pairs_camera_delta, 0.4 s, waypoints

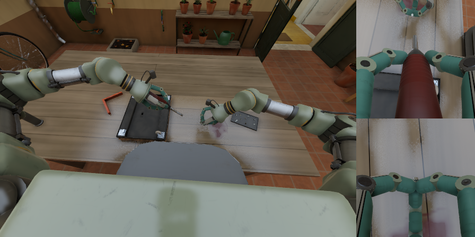R 126 14 633, -64 38 67, 50 -46 73, 0, tips 0 -8 131, 7 4 131, -7 4 130. L -62 -62 524, 75 42 51, 35 40 -84, 26, tips 0 22 145, 18 -10 145, -18 -10 144. Base. Camera 1370, 0 -53 -85

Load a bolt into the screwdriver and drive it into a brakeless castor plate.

R: position x=-16 y=+1 z=-2 rotation rx=+3.6 ry=-4.0 rz=-2.0 grip=-1 thumb thumb_x=+0 thumb_y=+2 thumb_z=-1 index index_x=-2 index_y=-1 index_z=-1 middle middle_x=+1 middle_y=+0 middle_z=+0 | L: position x=+59 y=+22 z=+34 rotation rx=+5.1 ry=+9.0 rz=-0.3 grip=-15 thumb thumb_x=+2 thumb_y=-24 thumb_z=-13 index index_x=-26 index_y=+20 index_z=-19 middle middle_x=+22 middle_y=+11 middle_z=-13 | base forward=+0 left=+0 turn_left=+0.0
